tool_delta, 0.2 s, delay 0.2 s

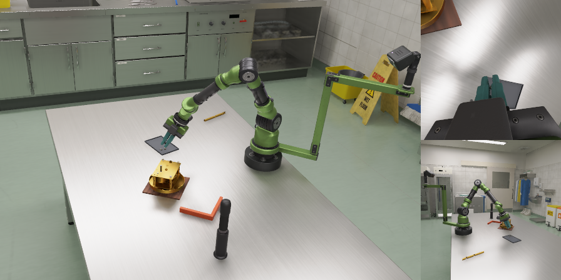R -133 999 1700, -46 89 3, -84 -45 31, 8. Camera 1079, 3 50 87, 100 -7 0

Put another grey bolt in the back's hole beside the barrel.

R529503495484504513497
